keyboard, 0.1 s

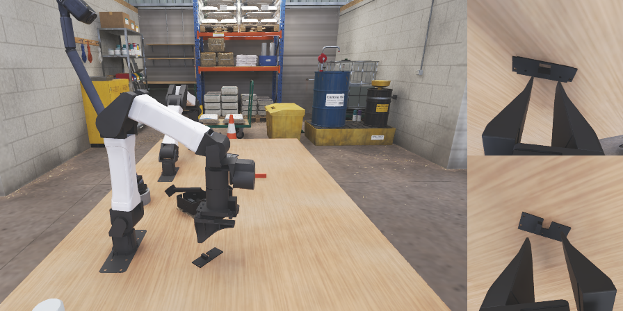R -86 430 677, 0 100 1, 16 -1 99, 40. L -252 454 1711, 15 98 10, -64 2 77, 30. Camera 498, 0 30 96, 100 1 0

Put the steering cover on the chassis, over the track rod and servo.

L> d1 f2 w2
